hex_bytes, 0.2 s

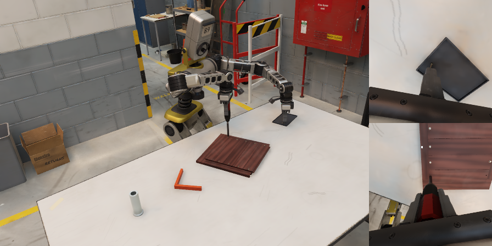R 152 791 1509, 0 100 0, -34 0 -94, 32. L 511 950 1639, 0 100 0, 23 0 97, 0. Base. Camera 982, -5 49 87, 99 11 0

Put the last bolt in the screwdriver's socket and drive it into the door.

8057F8806800800800FFF8017FF758800800800FFF800800800
